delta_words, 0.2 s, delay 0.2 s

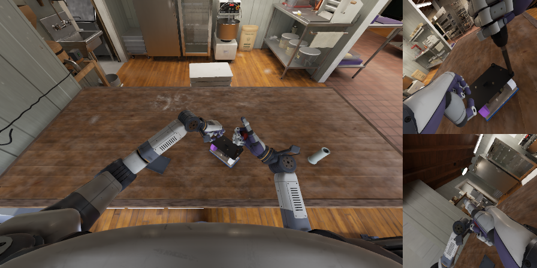R 107 404 302, -98 -18 -10, -7 -16 98, 0, tips 67 94 80, 21 39 74, 5 33 60, -11 30 57, -27 39 69. L 77 568 412, 16 99 0, -85 14 -51, 2, tips 17 -35 107, 18 -60 108, 6 -43 74, -10 -40 66, -21 -39 60. Base. Head 0 52. Camera 698, 0 79 61, 100 0 0

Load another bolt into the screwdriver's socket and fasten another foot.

R down 1 away 2 tipaway 0t497502500i500500497m500502497r500501497l500501499 L right 0t500501500i500500500m500500501r499500500l500499499 B500500500 E500500
